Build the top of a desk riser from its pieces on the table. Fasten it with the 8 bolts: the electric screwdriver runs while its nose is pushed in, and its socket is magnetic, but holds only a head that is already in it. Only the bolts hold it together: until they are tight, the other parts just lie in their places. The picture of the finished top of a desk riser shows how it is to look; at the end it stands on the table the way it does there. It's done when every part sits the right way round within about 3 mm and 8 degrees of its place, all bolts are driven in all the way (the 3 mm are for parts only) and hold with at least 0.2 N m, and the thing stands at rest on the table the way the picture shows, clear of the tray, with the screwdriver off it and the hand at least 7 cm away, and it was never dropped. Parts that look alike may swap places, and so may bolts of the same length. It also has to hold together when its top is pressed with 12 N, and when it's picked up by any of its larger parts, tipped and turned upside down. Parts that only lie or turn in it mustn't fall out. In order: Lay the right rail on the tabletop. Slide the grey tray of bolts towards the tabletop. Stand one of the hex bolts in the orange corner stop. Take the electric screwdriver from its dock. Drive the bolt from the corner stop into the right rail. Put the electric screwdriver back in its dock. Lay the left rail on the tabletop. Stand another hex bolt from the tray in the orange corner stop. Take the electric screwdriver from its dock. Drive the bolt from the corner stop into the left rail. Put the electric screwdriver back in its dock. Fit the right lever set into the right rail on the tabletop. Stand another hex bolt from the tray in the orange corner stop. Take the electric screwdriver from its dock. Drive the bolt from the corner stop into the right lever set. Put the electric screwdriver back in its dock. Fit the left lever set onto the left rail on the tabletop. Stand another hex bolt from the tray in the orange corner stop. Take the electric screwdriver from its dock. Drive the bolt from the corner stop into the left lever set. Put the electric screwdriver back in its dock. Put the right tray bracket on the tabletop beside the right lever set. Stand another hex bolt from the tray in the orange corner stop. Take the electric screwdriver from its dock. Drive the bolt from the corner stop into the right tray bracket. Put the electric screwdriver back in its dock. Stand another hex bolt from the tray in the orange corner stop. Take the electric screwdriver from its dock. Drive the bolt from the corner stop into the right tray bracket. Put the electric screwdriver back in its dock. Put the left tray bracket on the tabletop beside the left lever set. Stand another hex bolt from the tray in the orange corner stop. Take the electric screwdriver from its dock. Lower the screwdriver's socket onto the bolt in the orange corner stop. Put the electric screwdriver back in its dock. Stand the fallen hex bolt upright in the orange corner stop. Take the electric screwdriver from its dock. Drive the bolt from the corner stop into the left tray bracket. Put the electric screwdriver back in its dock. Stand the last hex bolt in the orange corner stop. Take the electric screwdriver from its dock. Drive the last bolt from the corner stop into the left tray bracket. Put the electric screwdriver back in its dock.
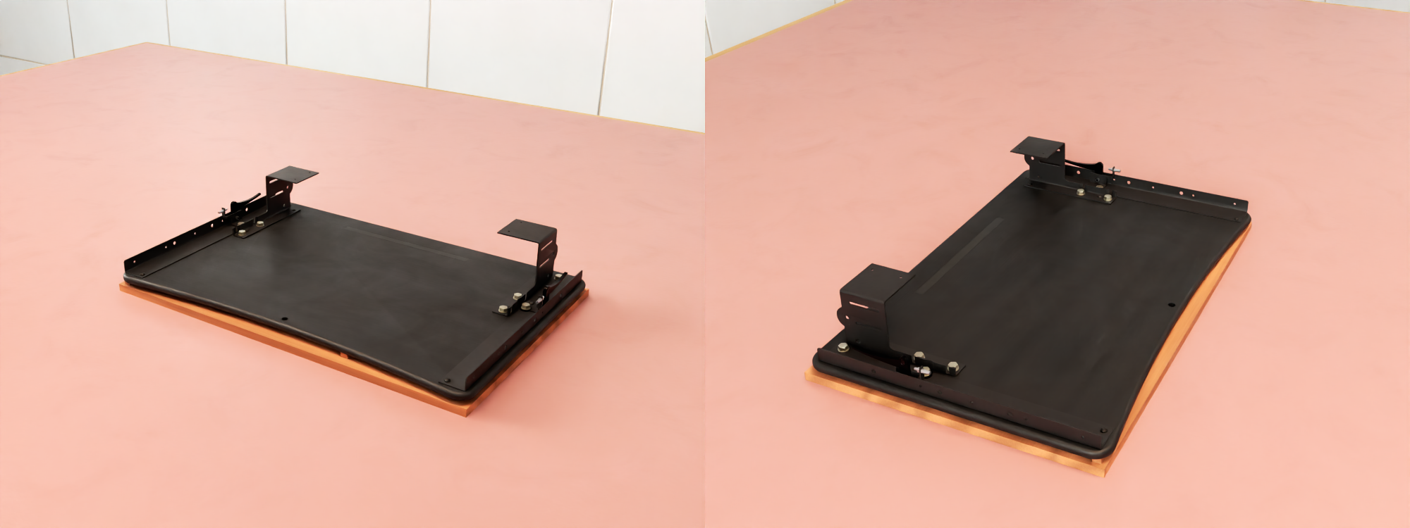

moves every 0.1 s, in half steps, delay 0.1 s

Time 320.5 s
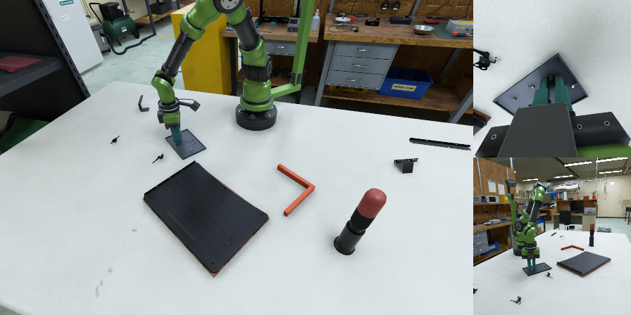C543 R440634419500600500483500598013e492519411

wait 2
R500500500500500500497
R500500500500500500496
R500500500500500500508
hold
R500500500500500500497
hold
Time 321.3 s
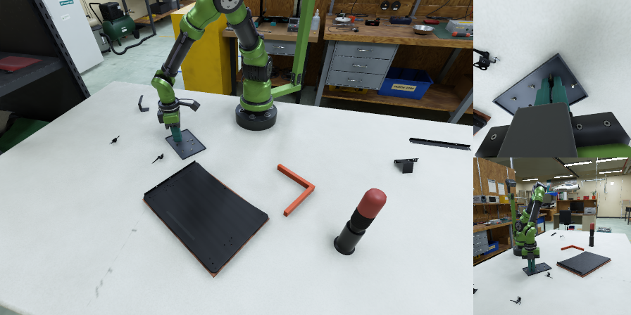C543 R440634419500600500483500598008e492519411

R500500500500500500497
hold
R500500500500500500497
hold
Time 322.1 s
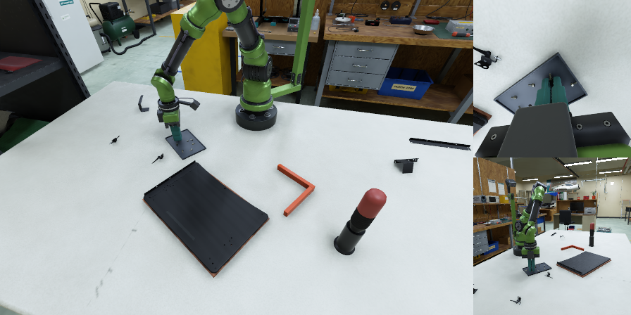C543 R440632419500600500483500598006e493518412

hold
hold
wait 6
Re490488529
hold
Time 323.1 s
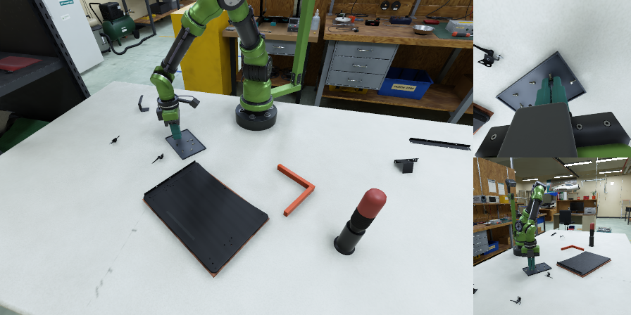C543 R440631419500600500483500598007e494517412

hold
hold
hold
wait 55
R506488494497500498500
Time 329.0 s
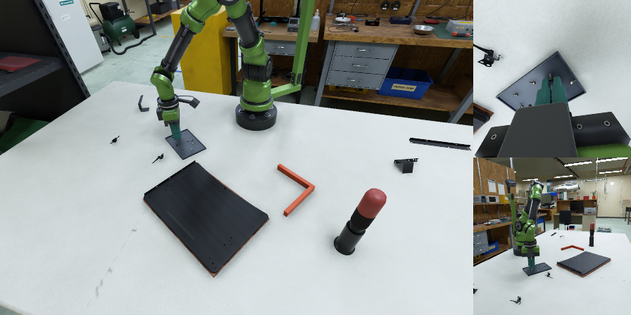C543 R440631419500600500483500598007e492516416

R516472486492502498500
R537468466486504492500
R561472446478504486500
R574474433474504482500
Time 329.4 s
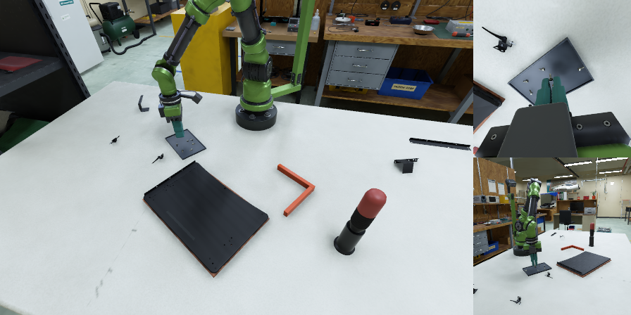C543 R446626414505600492485508598007e496512420

R579474428473506479500
R580476427475506476500
R581478428476504474500
R585482430478504470500
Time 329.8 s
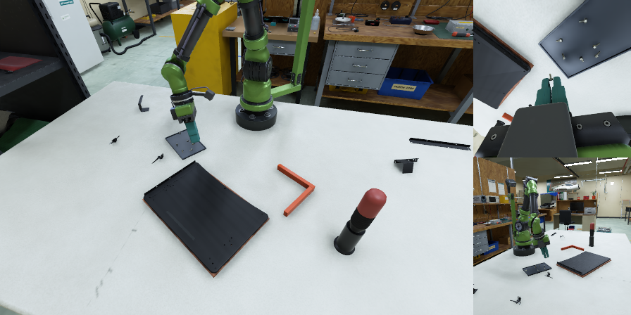C543 R464620398520594473492529595007e502508428

R586484431481502465500
R589488435488500462500
R590492437493500461500
R592494441496498460500
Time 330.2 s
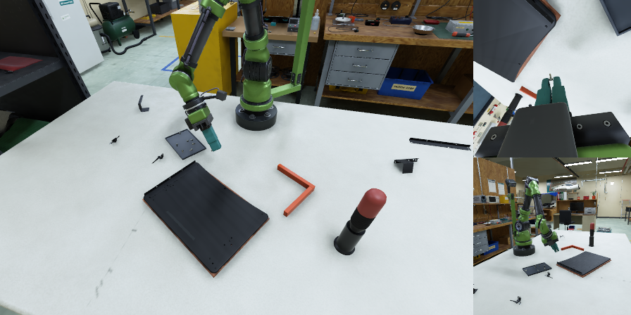C543 R483617383542582462503540591007e503508427

R595496443500496458500
R596498446505494456500
R594500449512492458500
R594502454516492458500
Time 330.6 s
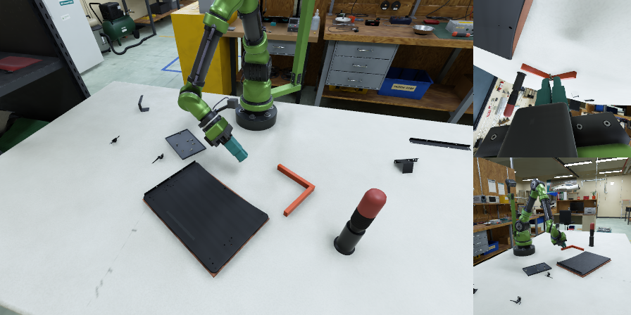C543 R504616371567566466512536593007e501513416

R594504457519490458500
R595504459522488460500
R596504462524486461500
R585506468522488464500
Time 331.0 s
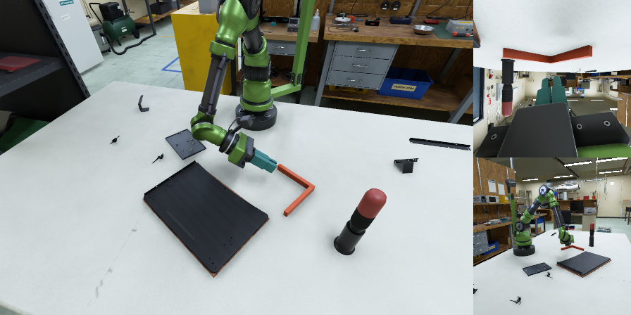C543 R525617362587546482511516598007e501522403

R573508472520490470500
R553512478515492479500
R532518486508494486500
R513514494504498493500
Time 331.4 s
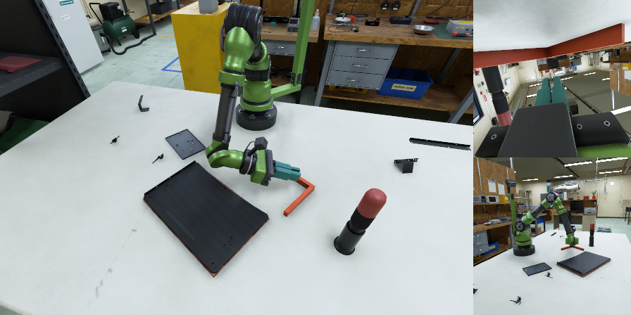C543 R539619356596529494506501600007e502533392

hold
hold
R500502500
hold
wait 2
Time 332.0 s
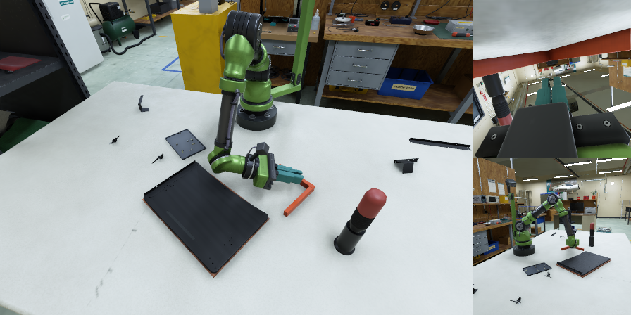C543 R540620356596527495505500600007e502535390

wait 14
R504502500
R521508501500498500500
R535514500
R536516498500498500500
R529516499
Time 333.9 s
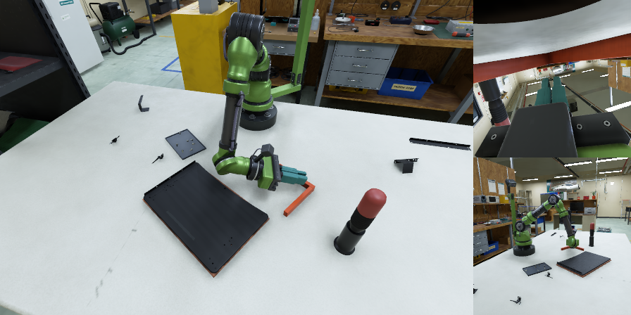C543 R544622356596527496504500600007e504536389

R516518500
R506520501499500502500
R501514498
hold
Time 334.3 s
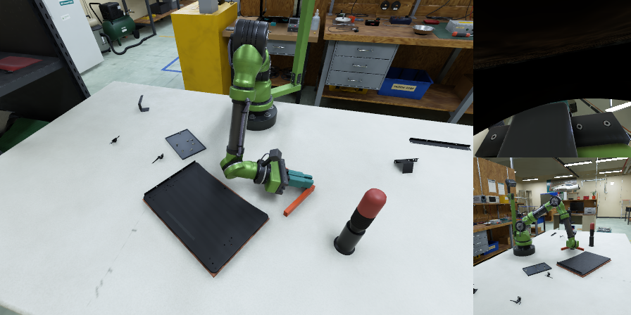C543 R549626356596527496504500600007e506539387

R498504499
hold
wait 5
R500500500
R503500499
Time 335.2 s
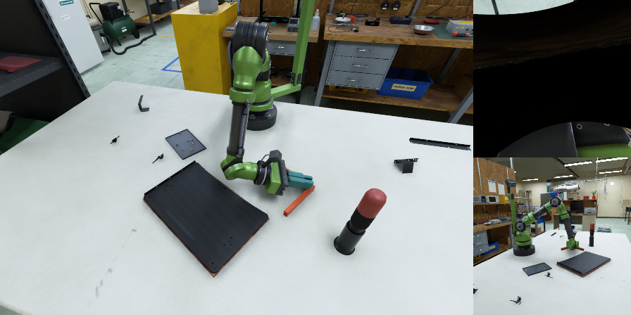C543 R549626356596527497503500600007e506540386

R505500499
R505500499
R505500499
R504502500
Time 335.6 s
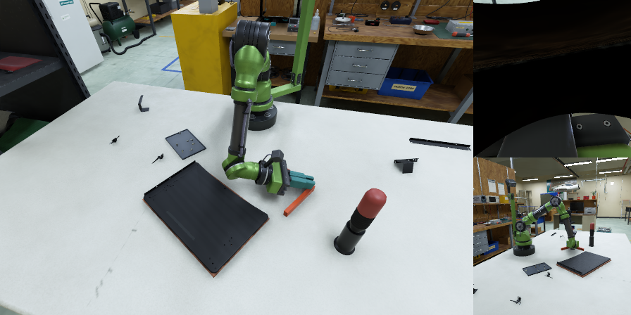C543 R550626356596528496504500600007e506539386

hold
hold
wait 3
Re490502501
hold
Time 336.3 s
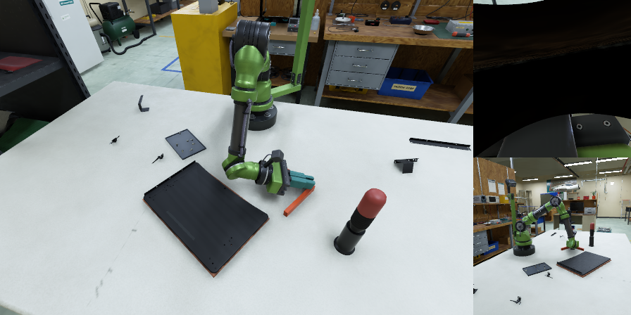C543 R550626356596528496504500600007e506539386

R504502500500500500514
R504502500500500500507
hold
hold
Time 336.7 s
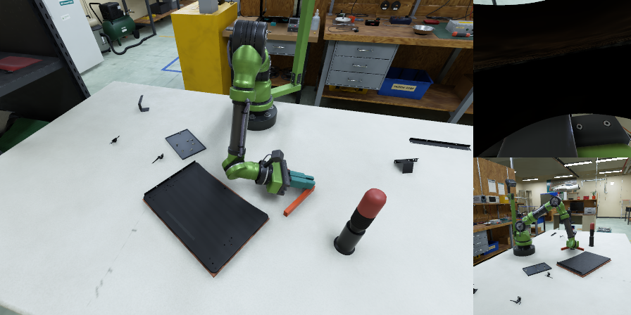C543 R550626356596528496504500600013e505539387

hold
hold
R498498499
R496490500
R488484500500500500504
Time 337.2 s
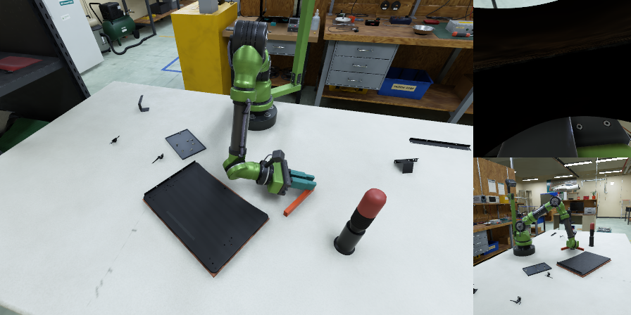C543 R550626356596527496504500600014e505539387

R474482501
R464484502500500500508
R461484502
R467486501
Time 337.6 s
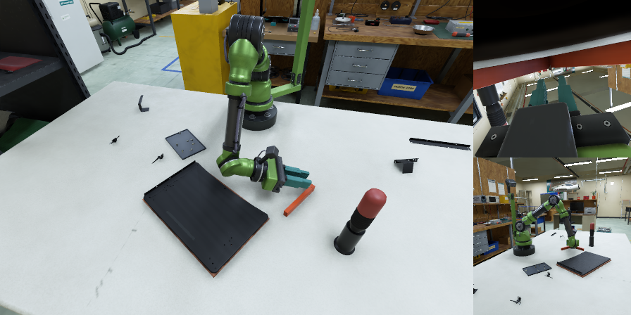C543 R545623356596528496504500600022e503537389

R476490502
R486494501
hold
R498500499500500500504
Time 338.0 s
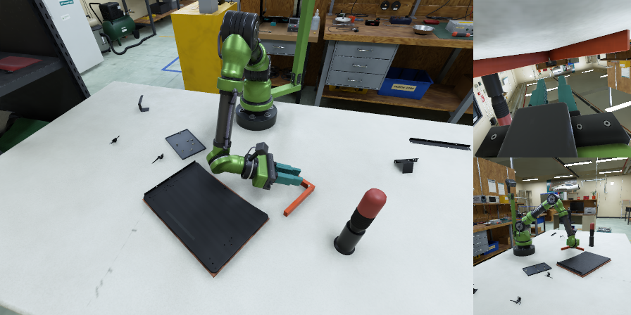C543 R540620356596528496504500600022e500535390

hold
hold
hold
hold
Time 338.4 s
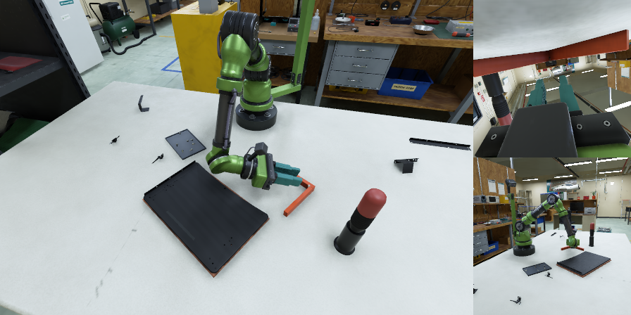C543 R539620356596528496504500600026e500535390

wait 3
R500500500500500500503
Re489500503
hold
R500500500500500500497
hold
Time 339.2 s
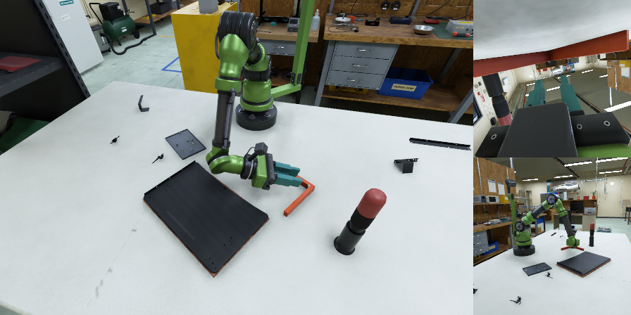C543 R539620356596528496504500600029e499535391

hold
hold
R500500500500500500497
hold
hold
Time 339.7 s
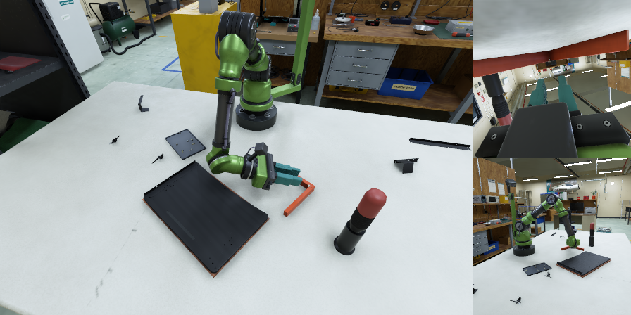C543 R539621356596528496504500600023e499535391

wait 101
R500496500499500502505
R503478495492496505500
R507456488484494511508
R513440475472488523500
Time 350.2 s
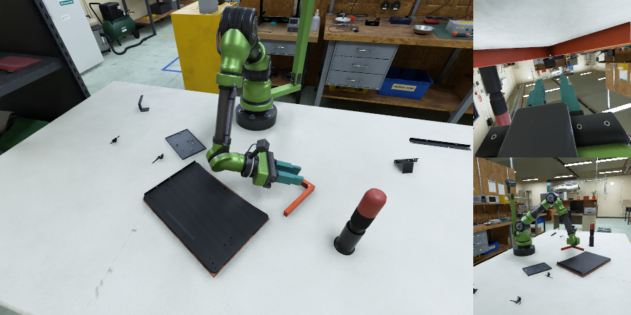C543 R540617355595530497502504600031e499533392

R516432465462484531506
R519428458458480535500
R518430455456478539508
R521432454456478539500
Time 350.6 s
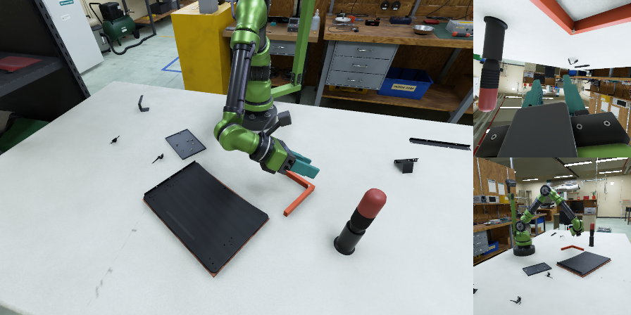C543 R544602347586551497484531594043e508521402

R522436457457476537507
R520444459459472536500
R519454458463470538507
R520458456464468539500
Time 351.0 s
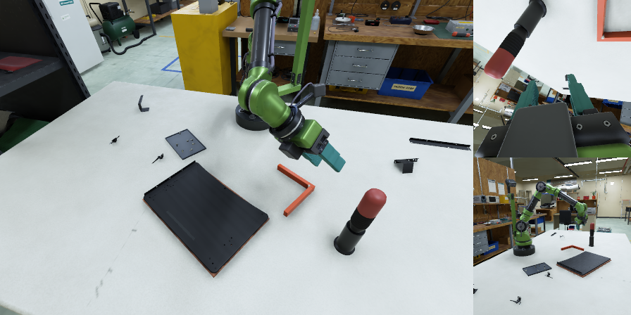C543 R548589338569572493455550574058e516514412

R522458457467466539508
R522464457469464540500
R522470457472464539503
R520478459473462540500
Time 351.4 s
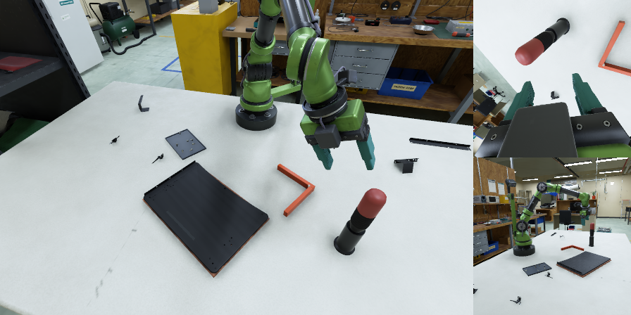C543 R553580328547588488424547545070e521514412

R520484459475460541500
R520488456480460541500
R518492455482460541500
R518498459483460539500
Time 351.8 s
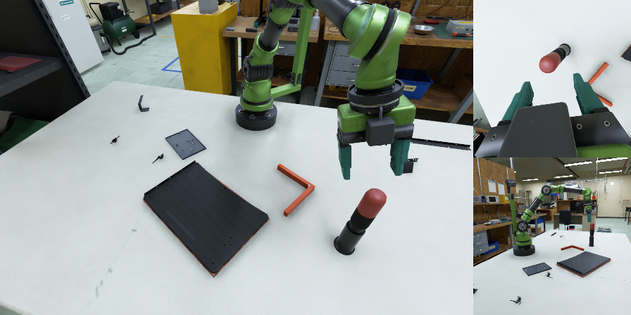C543 R557577318522596483404524511070e529519406

R517502464484464537500
R513512475489476526500
R507520488494488513500
R502516497
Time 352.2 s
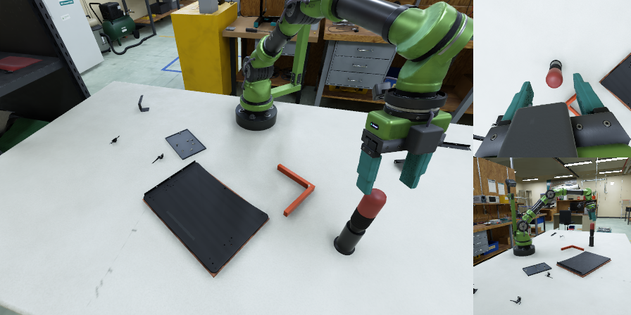C543 R560578312504597477401501487070e536526400

hold
R500500500
hold
hold
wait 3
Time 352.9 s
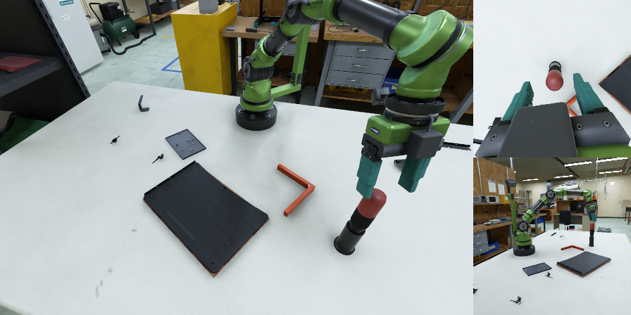C543 R560580312503597476401500487070e537526400

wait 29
R500506500500500500491
R497526501
R497546501500500500485
R497558501
R499562502
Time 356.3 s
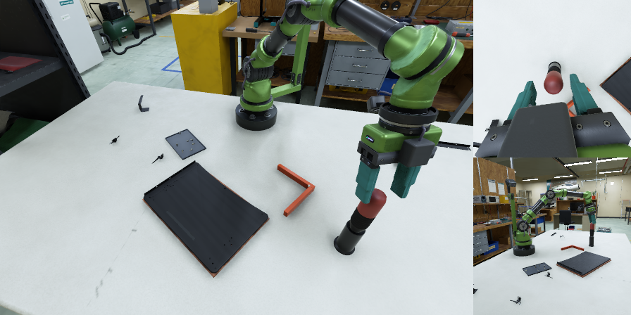C543 R560585312503597476401500487055e537526400

R500556500
R500546500500500500494
R500532500
R500520500500500500496
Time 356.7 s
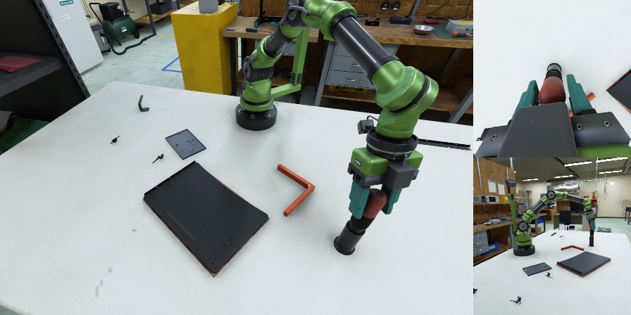C543 R560598312503597476401500487049e537527399

hold
R500502500500500500460
R500498500500500500460
R500500500500500500490
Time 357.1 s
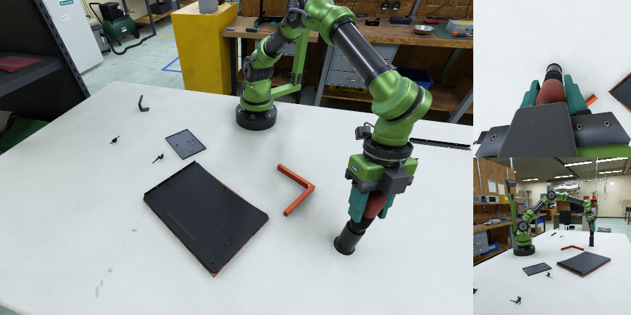C543 R560600312503597476401500487041e537528399

R500500500500500500490
R500498500500500500490
R500494500
R500484500
R500466500
R500448500
R500436500
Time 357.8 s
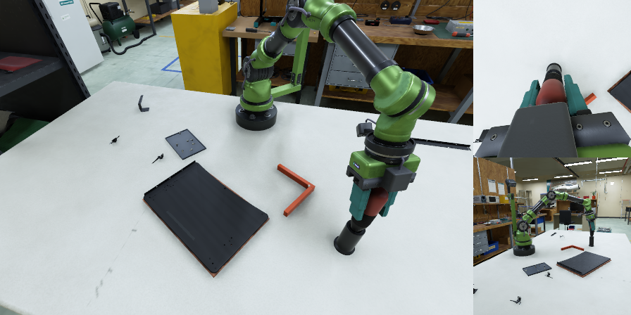C543 R560597312503597477401500487041e537527399

R500430500
R500434500
R500442500
R500456500
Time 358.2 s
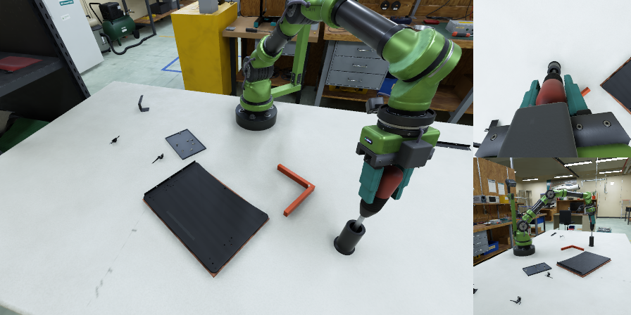C543 R560583312503597476401500487041e537526400

R498470499
R500484500
hold
hold
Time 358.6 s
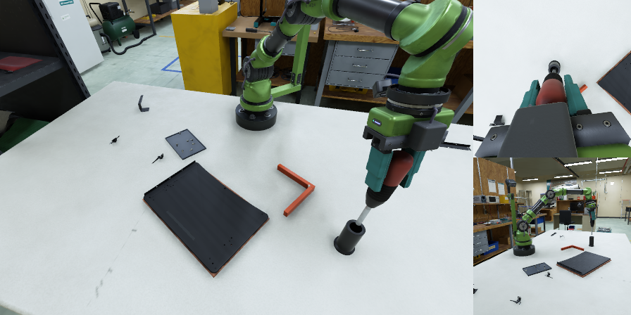C543 R560576312503597476401500487041e536526400

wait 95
R498492511500494500500
R494486529502484501500
R487490555502468501500
R483500578503456499500
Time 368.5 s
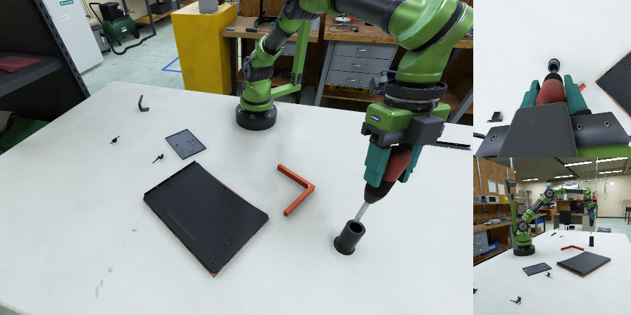C543 R559575315504597477402500481041e535523403

R479510592503448499500
R477518596503446502500
R476522593502446501500
R475524590501448498500
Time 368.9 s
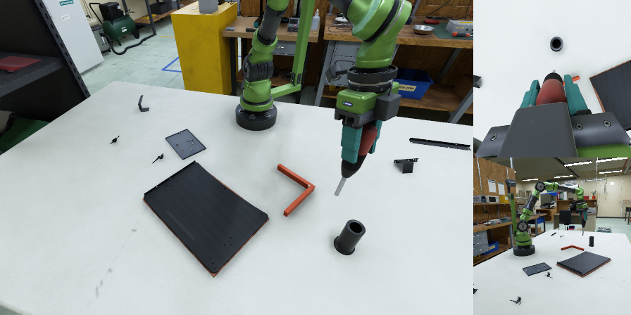C543 R555577334512597481416500446041e527511419

R477526580501452498500
R483526567500460500500
R488524547500472500500
R493520526500484500500
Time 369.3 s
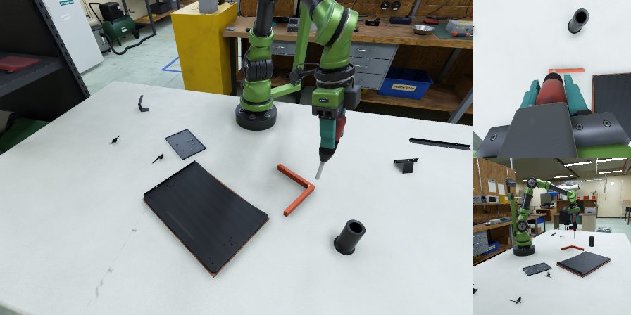C543 R550583351519597486440500420041e521506432

R497512512
R500504504500498500500
hold
hold
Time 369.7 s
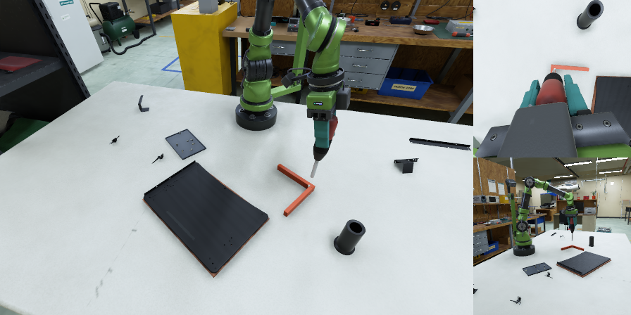C543 R549587355520597487447500415041e520505434

hold
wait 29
R499504502
R497514501
R498524499
